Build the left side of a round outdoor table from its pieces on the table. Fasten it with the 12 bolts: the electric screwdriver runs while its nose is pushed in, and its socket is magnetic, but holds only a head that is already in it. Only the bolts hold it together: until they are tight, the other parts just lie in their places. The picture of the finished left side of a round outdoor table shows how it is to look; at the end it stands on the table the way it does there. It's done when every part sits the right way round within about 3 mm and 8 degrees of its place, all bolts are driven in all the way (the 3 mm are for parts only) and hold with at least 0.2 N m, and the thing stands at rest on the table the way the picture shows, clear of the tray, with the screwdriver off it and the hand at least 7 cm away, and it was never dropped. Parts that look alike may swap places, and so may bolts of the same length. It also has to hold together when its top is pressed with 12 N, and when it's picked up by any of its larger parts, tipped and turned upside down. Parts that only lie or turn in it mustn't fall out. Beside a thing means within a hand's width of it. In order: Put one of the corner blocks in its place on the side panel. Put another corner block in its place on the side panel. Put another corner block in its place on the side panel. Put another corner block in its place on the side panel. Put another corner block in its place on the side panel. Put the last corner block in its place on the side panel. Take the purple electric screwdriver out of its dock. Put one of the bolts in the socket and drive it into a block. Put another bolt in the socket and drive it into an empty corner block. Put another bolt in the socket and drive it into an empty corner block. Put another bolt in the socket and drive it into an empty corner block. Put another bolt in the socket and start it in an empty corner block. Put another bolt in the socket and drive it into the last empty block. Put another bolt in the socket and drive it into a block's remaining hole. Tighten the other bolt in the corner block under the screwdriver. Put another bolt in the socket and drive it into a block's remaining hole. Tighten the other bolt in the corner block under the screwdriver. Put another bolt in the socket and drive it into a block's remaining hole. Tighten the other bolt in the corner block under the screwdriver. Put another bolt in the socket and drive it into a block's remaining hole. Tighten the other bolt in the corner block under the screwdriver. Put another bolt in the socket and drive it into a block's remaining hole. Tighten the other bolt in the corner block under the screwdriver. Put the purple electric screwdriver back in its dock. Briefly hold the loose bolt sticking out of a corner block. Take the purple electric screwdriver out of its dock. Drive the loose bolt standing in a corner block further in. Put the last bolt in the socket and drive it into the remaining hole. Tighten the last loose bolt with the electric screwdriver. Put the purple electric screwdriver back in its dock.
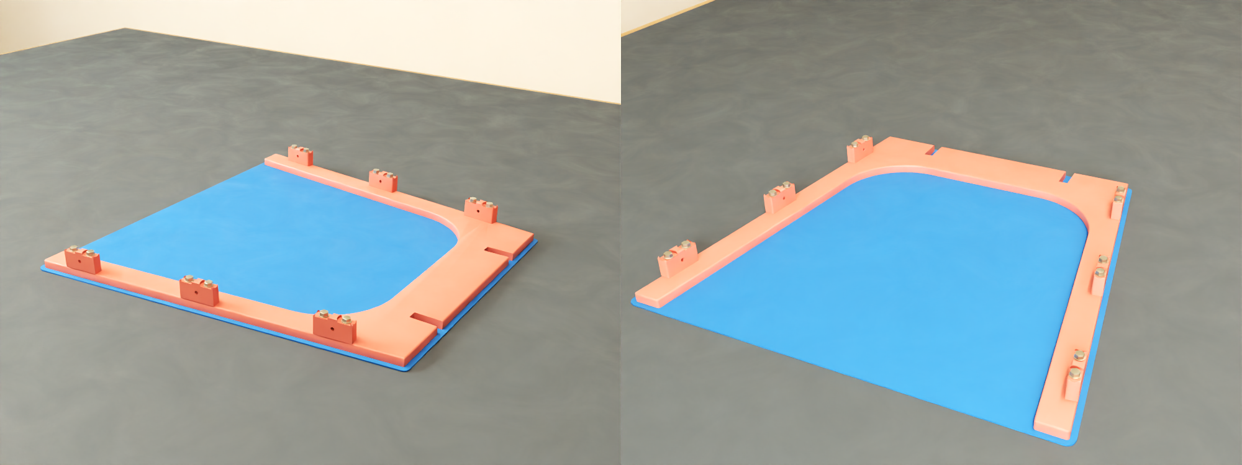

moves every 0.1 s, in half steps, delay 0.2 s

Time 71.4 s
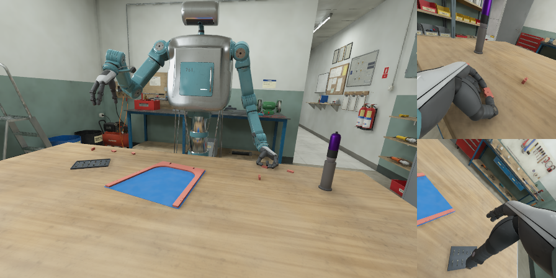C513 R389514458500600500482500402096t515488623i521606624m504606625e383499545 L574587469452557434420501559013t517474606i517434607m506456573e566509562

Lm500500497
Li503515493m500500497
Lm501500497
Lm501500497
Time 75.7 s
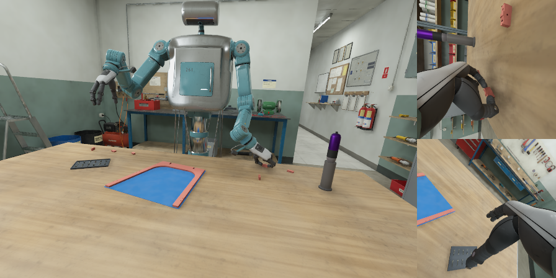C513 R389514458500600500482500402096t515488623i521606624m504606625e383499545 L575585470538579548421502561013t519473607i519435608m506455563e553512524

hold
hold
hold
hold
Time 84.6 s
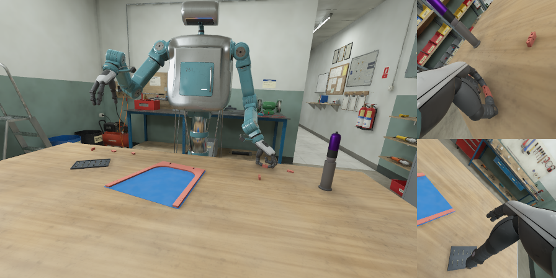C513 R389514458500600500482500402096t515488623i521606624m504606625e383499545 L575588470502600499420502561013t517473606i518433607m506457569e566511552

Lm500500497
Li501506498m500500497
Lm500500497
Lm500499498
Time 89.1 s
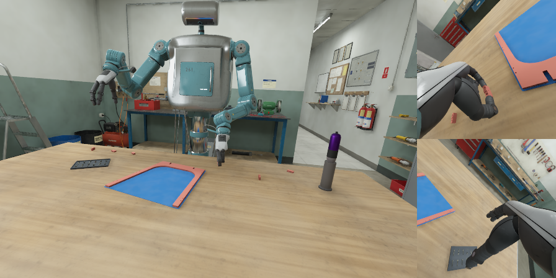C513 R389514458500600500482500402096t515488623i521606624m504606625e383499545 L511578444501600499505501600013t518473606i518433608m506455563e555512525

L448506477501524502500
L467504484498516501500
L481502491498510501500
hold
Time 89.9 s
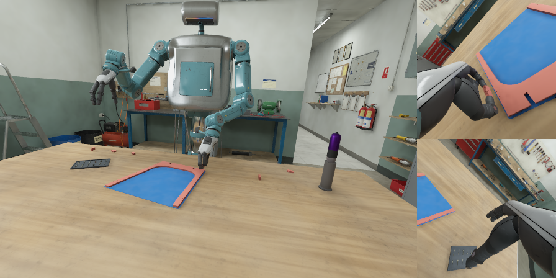C513 R389514458500600500482500402096t515488623i521606624m504606625e383499545 L498579439500600499525501597013t518473606i518433608m506455563e549510516

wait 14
L498502501
L496506502501500502500
L493512503500502504500
L493520503500502504500
L493526505500502504500
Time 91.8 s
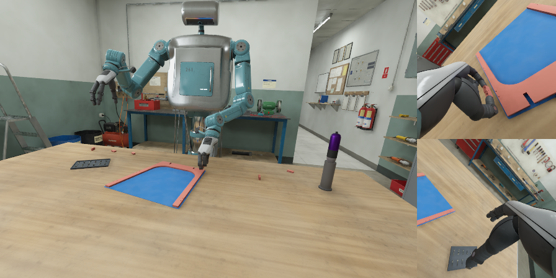C513 R389514458500600500482500402096t515488623i521606624m504606625e383499545 L497580439499600499525501597013t517473606i518433608m506455563e549510516

L496520502
L498514501
L497506499
hold
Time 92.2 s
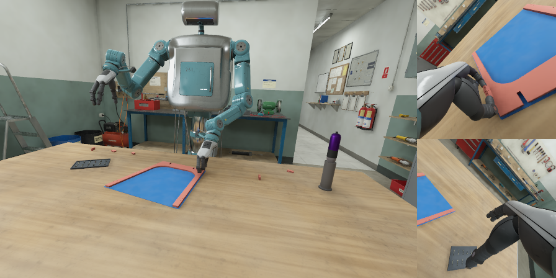C513 R389514458500600500482500402096t515488623i521606624m504606625e383499545 L496584440496600499526502596013t517473606i518433608m506455563e547510516

hold
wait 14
L500502500
L500504500
L500504500
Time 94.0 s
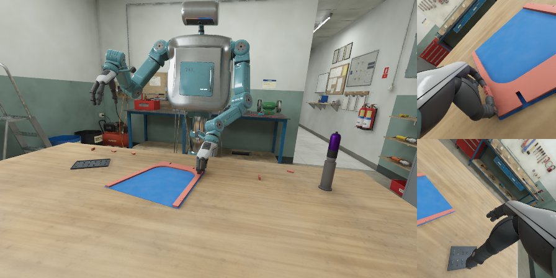C513 R389514458500600500482500402096t515488623i521606624m504606625e383499545 L496585440496600499526502596013t517473606i518433608m506455563e547510516

Li501505498
L502502499501500502500
L503504501
hold
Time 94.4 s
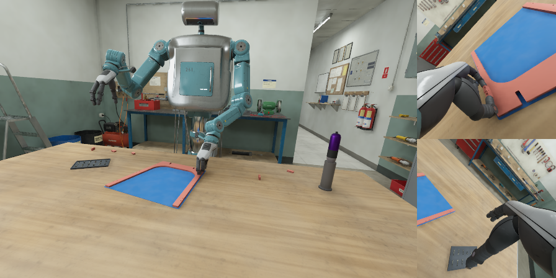C513 R389514458500600500482500402096t515488623i521606624m504606625e383499545 L496586440496600499526502596013t517473606i518433608m506455563e546510516

L500504500
hold
L500500500
hold
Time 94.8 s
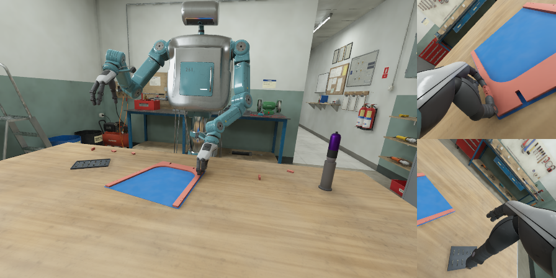C513 R389514458500600500482500402096t515488623i521606624m504606625e383499545 L496586440496600499526502596013t517473606i518433607m506455563e546510516

hold
hold
hold
L500500500
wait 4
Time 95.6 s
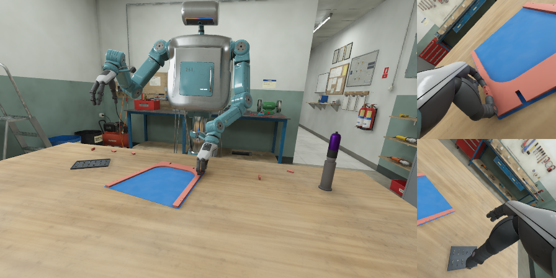C513 R389514458500600500482500402096t515488623i521606624m504606625e383499545 L496586440496600499526502596013t517472606i518433607m506455563e547510516

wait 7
Lt501495498
Lt500498499i500502499
Lt500501500i500499500
hold
Lt500502500i500499500
Lt500503501i500498500
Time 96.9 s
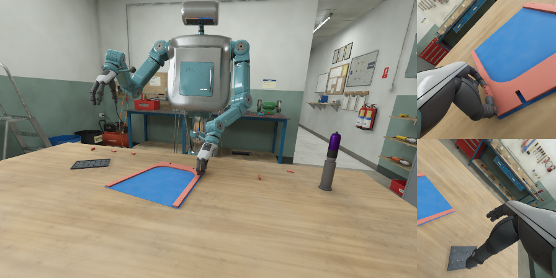C513 R389514458500600500482500402096t515488623i521606624m504606625e383499545 L496586440496600499526502596015t518473606i518432608m506455563e547510516

Lt499504500i499496500
Li500497500
Lm500501505
Lt500501500m500502507
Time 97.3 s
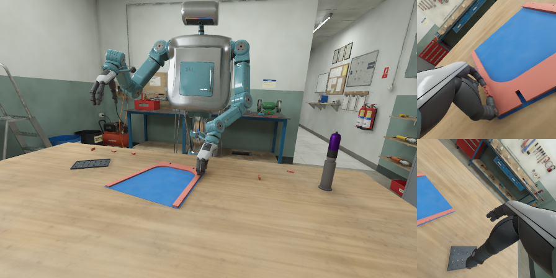C513 R389514458500600500482500402096t515488623i521606624m504606625e383499545 L496586440496600499526502596020t517477606i517429608m506455563e547510516

Li499500500m500501508
Lm500500506
Lm500500505
hold
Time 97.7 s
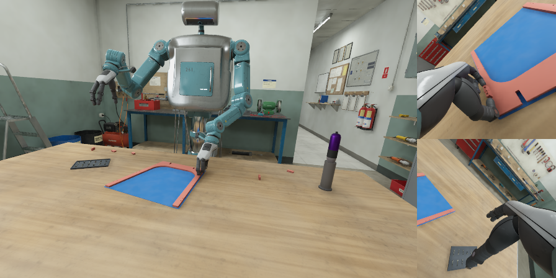C513 R389514458500600500482500402096t515488623i521606624m504606625e383499545 L496586440496600499526502596021t517478606i517428608m506456571e547510516

hold
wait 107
L500498500
L500496500
L501490502
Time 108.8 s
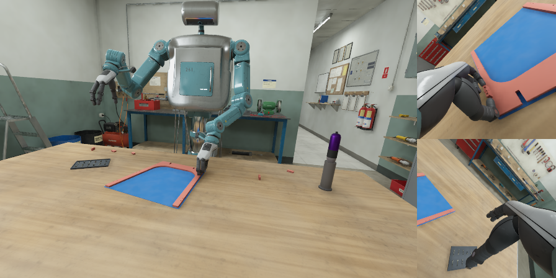C513 R389514458500600500482500402096t515488623i521606624m504606625e383499545 L496586440496600499526502596020t517478606i517428608m506457574e547510516

L501478502
L501464502
L501448502
L500432500
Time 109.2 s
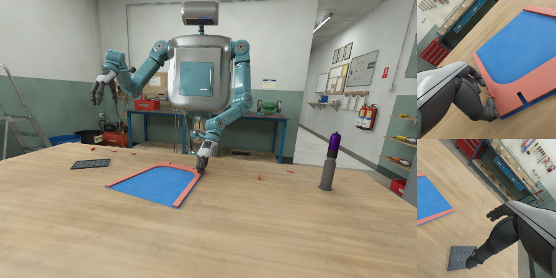C513 R389514458500600500482500402096t515488623i521606624m504606625e383499545 L496581440496600499526502596020t517478606i517428608m506457574e549510517

L500418500
L502412499
L499410498
L499414498
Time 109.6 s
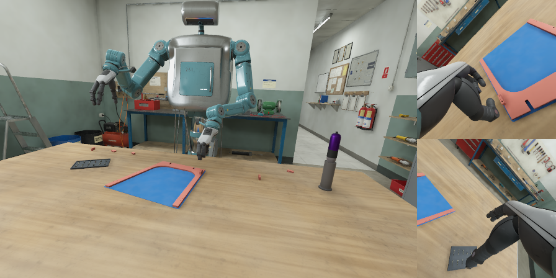C513 R389514458500600500482500402096t515488623i521606624m504606625e383499545 L496564440495600499526502596020t517478606i517428608m506457574e554510518

L500426500
L501440502
L500458500e510494487
L499474498
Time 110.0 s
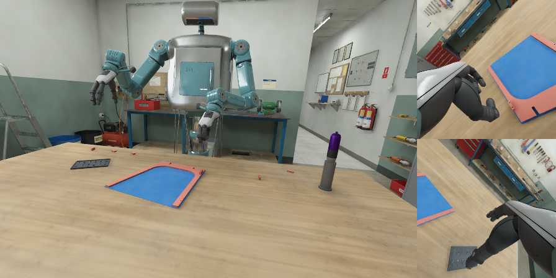C513 R389514458500600500482500402096t515488623i521606624m504606625e383499545 L496548440495600499526502596020t517478606i517428608m506457574e556509516

L498488501
hold
hold
hold
